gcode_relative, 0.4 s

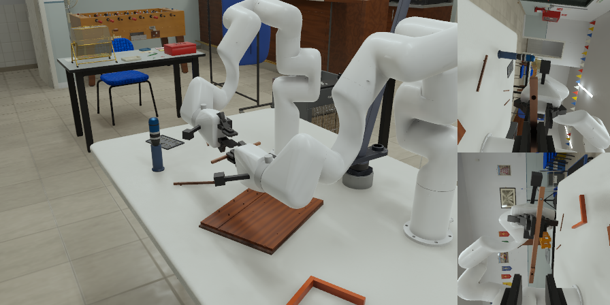R 462 -54 244, 0 100 -3, 0 -3 -100, 24. L 507 63 237, 0 -100 -7, 12 -7 99, 6. Camera 1018 978 688, -44 -81 -39, -88 48 -3

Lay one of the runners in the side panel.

T2 G91 G1 X-3.7 Y-37.5 Z3.7 A-5.1 B-5.6 C-0.1 S0.0
